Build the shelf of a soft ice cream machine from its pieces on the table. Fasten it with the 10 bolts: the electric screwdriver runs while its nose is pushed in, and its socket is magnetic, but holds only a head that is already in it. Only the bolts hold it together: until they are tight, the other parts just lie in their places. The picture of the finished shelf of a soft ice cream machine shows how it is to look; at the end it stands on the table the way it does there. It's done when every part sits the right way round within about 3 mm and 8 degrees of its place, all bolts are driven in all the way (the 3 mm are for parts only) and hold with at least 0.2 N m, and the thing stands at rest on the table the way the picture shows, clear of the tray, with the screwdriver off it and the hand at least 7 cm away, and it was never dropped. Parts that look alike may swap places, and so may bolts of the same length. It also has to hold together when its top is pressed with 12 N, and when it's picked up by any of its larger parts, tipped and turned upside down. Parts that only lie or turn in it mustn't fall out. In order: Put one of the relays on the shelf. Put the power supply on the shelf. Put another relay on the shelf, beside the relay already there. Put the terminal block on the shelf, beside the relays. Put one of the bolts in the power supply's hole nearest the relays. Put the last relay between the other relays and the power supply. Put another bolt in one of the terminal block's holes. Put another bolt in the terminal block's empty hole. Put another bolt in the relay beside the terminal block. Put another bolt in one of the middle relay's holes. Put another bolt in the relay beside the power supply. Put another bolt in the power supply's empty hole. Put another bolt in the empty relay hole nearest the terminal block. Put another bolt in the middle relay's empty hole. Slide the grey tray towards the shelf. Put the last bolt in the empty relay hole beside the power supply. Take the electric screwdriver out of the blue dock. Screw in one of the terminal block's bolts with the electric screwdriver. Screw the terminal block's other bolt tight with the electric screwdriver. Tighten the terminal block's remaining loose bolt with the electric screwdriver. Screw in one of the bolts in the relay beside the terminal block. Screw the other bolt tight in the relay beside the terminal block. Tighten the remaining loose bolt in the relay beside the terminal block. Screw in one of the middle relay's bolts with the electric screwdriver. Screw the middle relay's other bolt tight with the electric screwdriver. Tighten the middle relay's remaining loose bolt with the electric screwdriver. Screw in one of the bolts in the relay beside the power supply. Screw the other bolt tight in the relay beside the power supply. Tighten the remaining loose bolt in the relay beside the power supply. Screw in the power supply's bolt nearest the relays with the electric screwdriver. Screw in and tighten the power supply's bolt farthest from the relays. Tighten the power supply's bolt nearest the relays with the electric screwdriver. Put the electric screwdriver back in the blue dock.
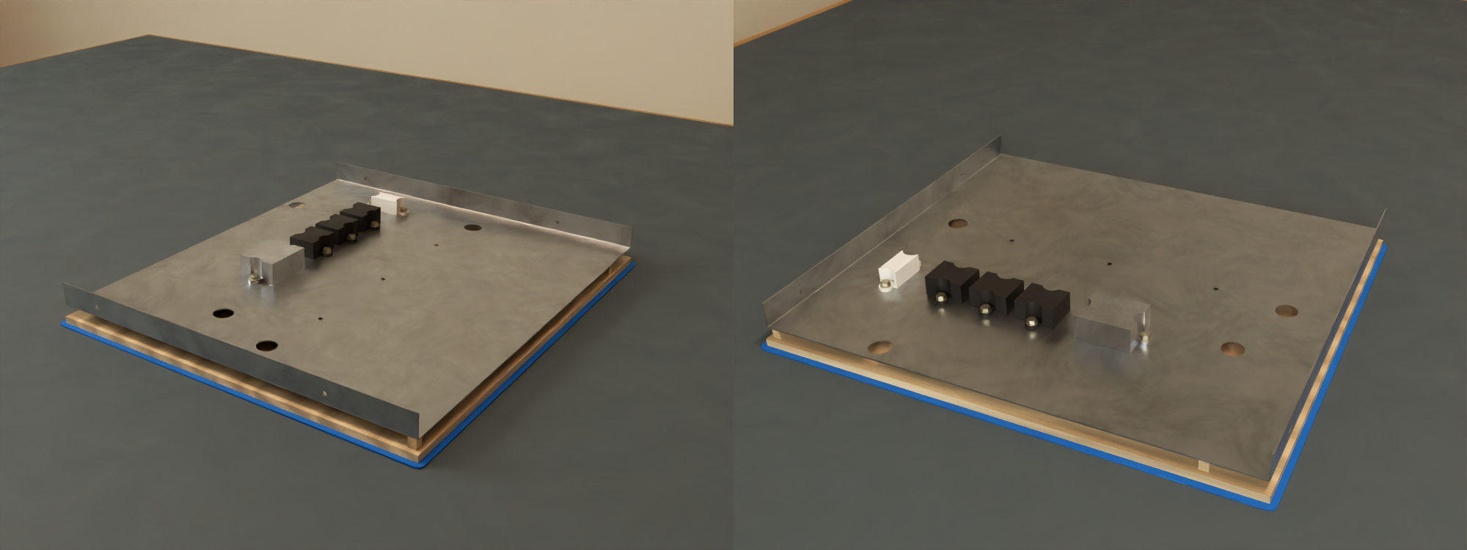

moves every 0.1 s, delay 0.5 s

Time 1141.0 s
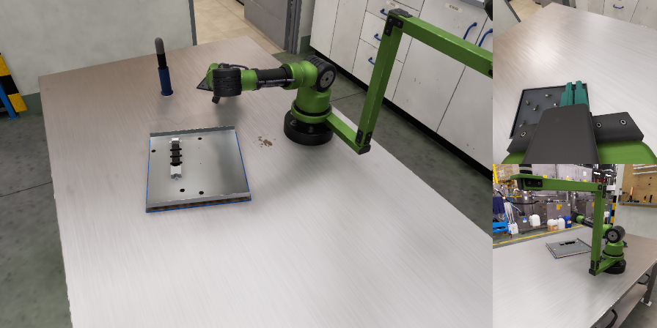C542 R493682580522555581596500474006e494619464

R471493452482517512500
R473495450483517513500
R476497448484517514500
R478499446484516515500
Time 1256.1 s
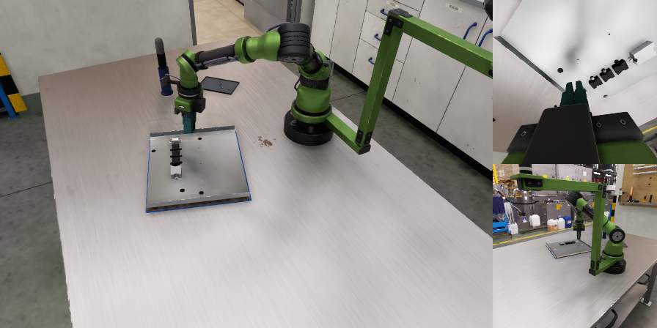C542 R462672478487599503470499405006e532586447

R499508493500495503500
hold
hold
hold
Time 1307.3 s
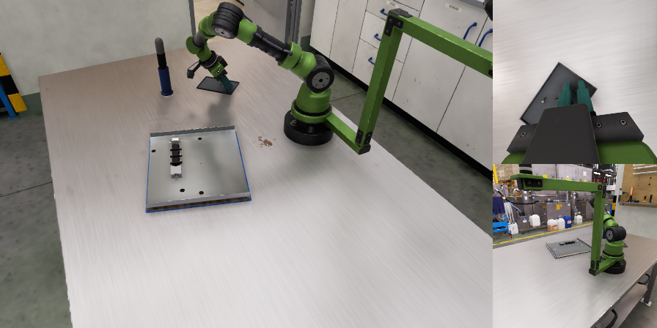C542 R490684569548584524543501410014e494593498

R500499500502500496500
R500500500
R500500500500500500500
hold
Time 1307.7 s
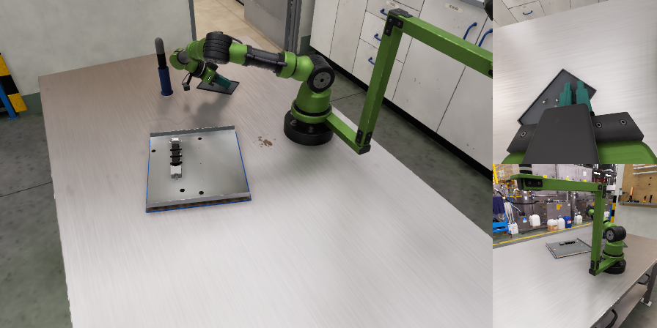C542 R489681569572560535544500410011e486610492

hold
hold
hold
hold
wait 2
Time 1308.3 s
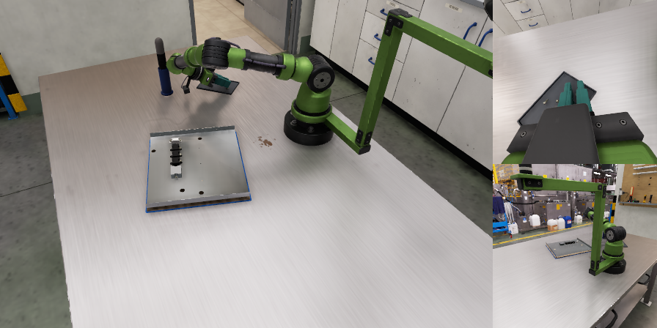C542 R489681569575555537544501410011e485614491

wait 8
R500501500
R500504500
R500507501
R500507501
R500505500
R500503500
hold
hold
hold
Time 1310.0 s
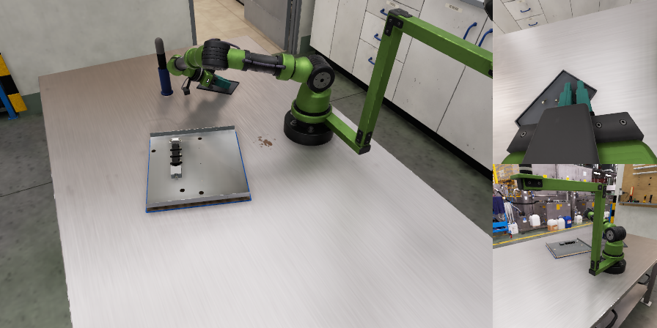C542 R489683569575555537544500410011e485615491

hold
hold
R500500500500500500496
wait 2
R500500500500500500504
R500500500500500500504
R500500500500500500504
hold
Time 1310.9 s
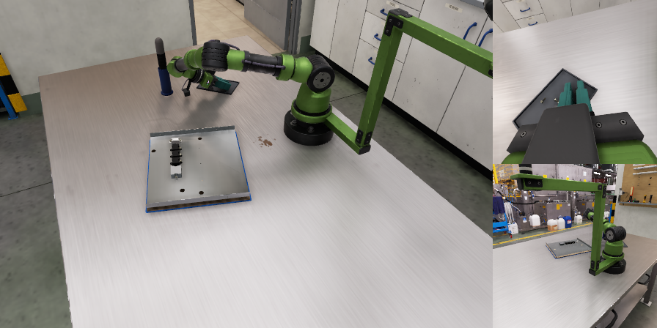C542 R489684569575555537544501410011e485616492

hold
hold
hold
hold
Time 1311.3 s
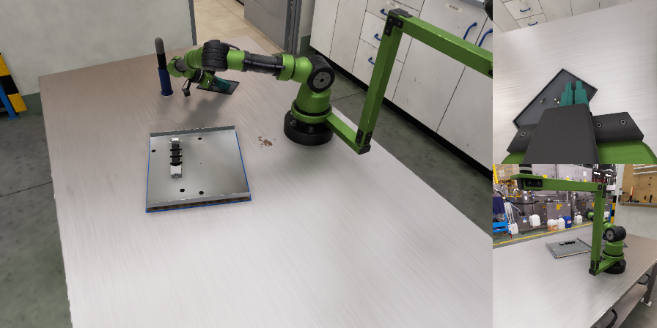C542 R489684569575555537544501410007e485616492

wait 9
R500499499
R499495498499499502500
R497490496496496504500e504490489
R492490491491490510500
R487491484486484516500e518462479
R485492480484482519500e523458478
R484492479483481520500
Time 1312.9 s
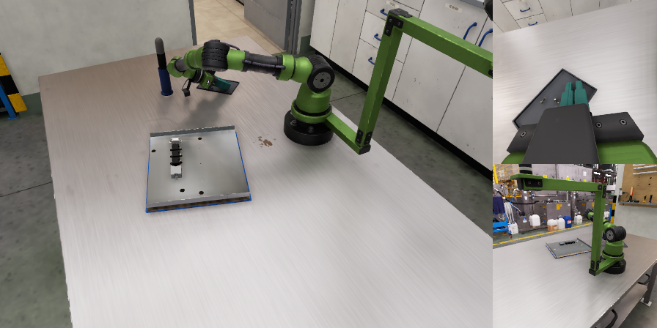C542 R489683569575555537544500410006e485616492

R483491477483480519500
R483491474483478517500
R483492470483476513500
R482493467484473509500
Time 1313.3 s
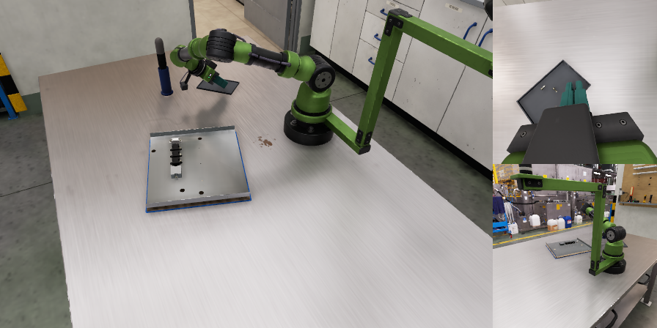C542 R485679564557573539559497419006e489605485

R482493464486471506500
R483493462488470504500
R484494461490470502500
R486496460491469501500
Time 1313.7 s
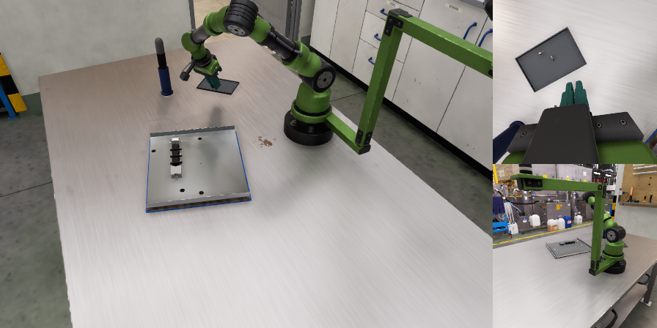C542 R478676553522593530582499443006e503585482

R487497458493468500500
R488497458494468499500
R488498458495468498500
R488499459496468498500
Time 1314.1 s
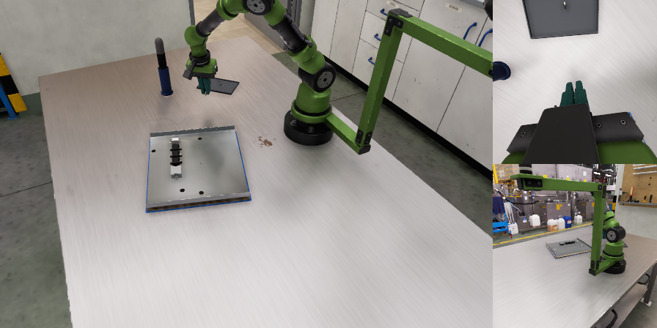C542 R470673538504599516599499483006e515572486

R486500459497468498500
R485501460497468498500
R485502461496468496500
R484503462496468495500
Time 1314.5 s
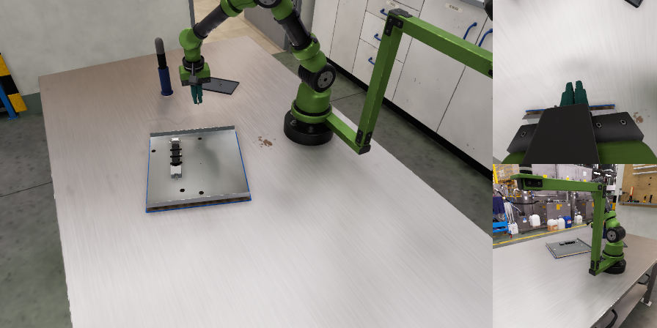C542 R464671520499600507595499531006e520568487

R483504462496469493500
R483505461496470491500
R484506463496471488500
R484507465497472485500
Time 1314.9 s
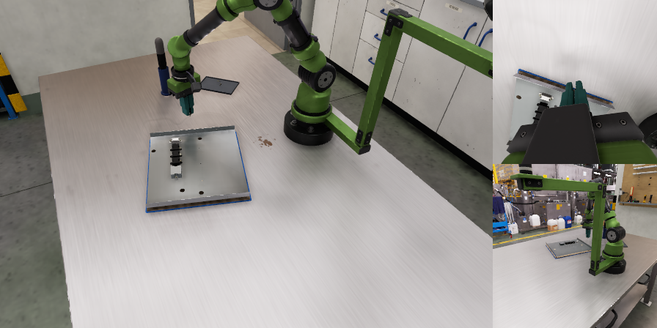C542 R458671502501600502569498572006e520569486

R484509466498473483500
R485510469498475484500
R490511479498483489500
R495510490499492494500
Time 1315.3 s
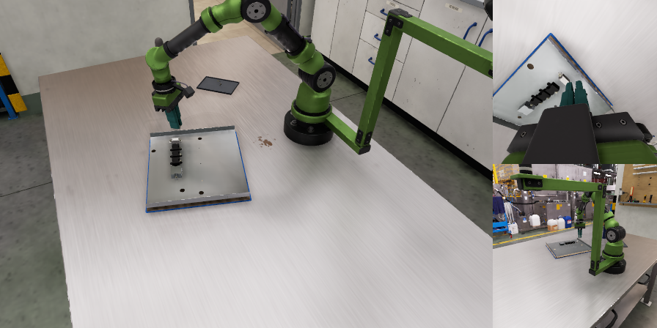C542 R450673485513599499528497596006e511576483

R498506497500497498500
hold
hold
R500500500
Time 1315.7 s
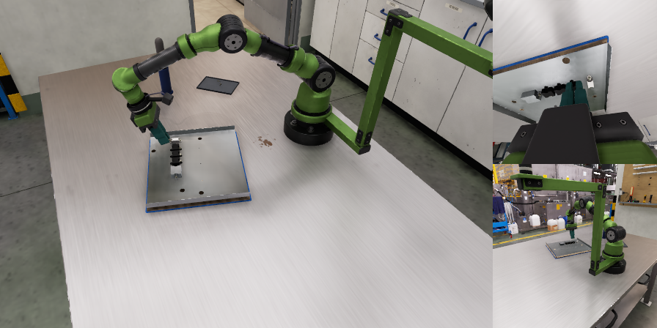C542 R444676473534594504493498600006e496594480

hold
hold
hold
hold
hold
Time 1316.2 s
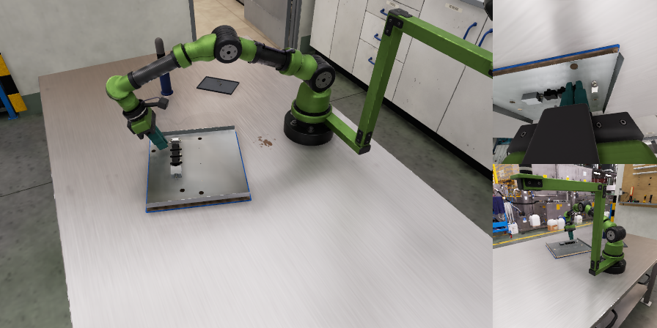C542 R443679470539592506485500599006e493601479

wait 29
R501502500
R505505500
R506507501500500501500
R505506501
R503505500499500502500
R501504500499500504500
R500502501499500505500
hold
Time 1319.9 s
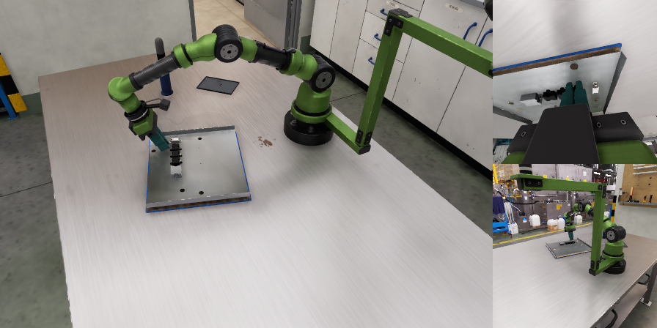C542 R444680470539592506485500599006e493600479

hold
R500502500
hold
hold
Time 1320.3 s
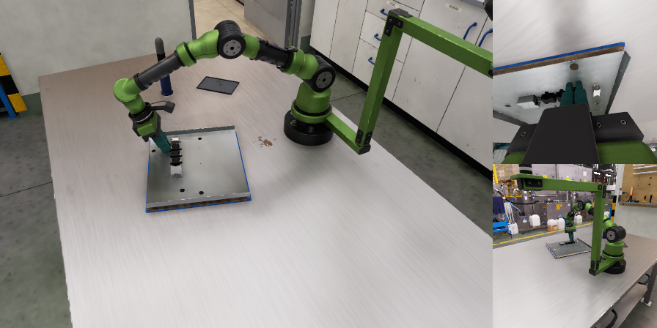C542 R445682470535593505485500599006e495597478

hold
hold
hold
R501502501
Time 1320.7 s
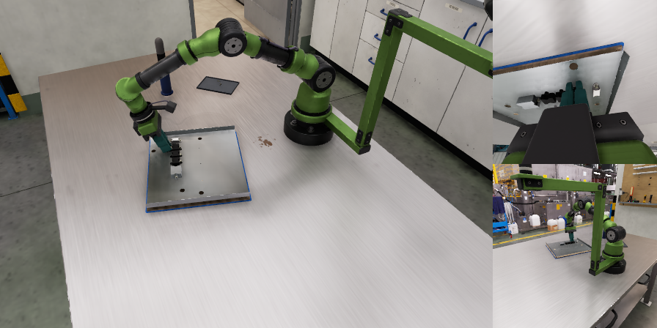C542 R445682470533594505485500599006e496596478

R501501501
hold
R500500499
R500501499
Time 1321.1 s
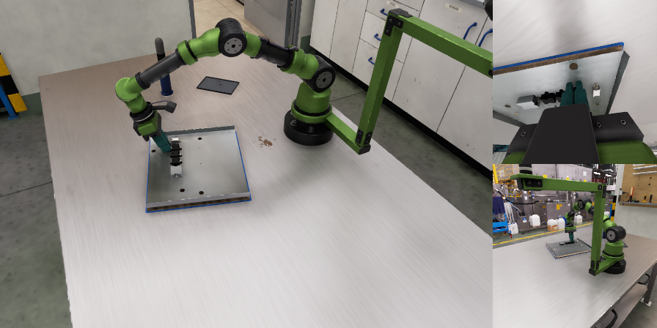C542 R445682470533594505485500599006e496596478

hold
hold
hold
hold
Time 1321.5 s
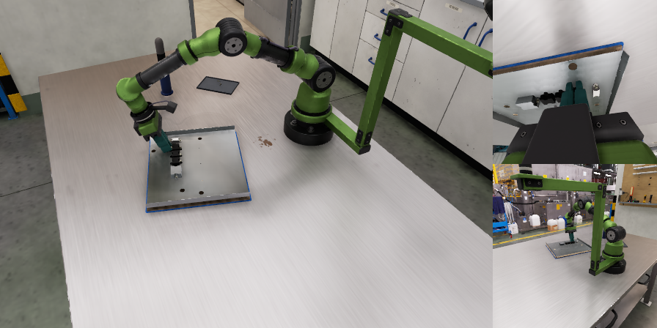C542 R445683471533594505485500599006e496596478

hold
hold
hold
hold
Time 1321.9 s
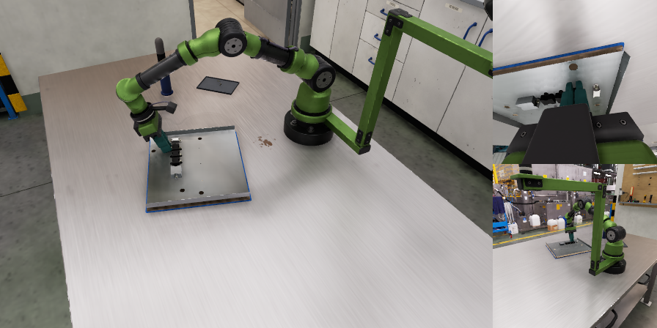C542 R445683471533594505485500599006e496596478

hold
hold
hold
hold
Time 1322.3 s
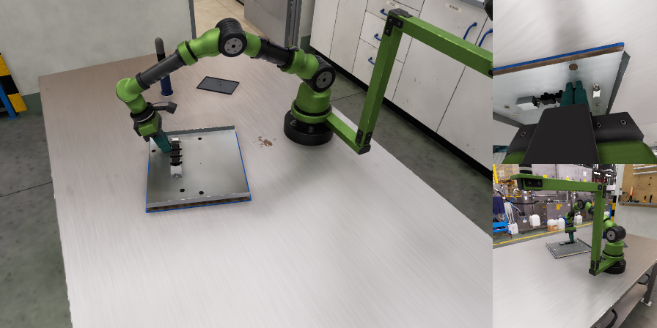C542 R445683471533594505485500599006e496596478

hold
hold
hold
hold
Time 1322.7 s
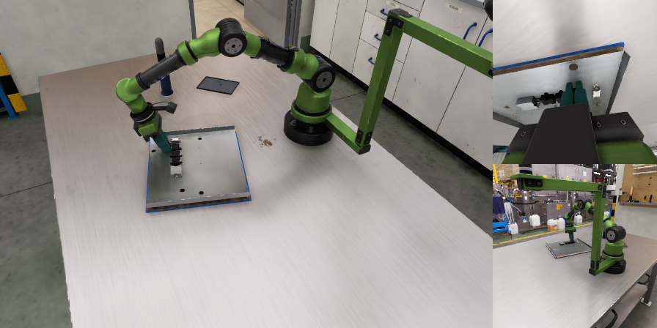C542 R445683471533594505485500599006e496596478

hold
hold
hold
hold
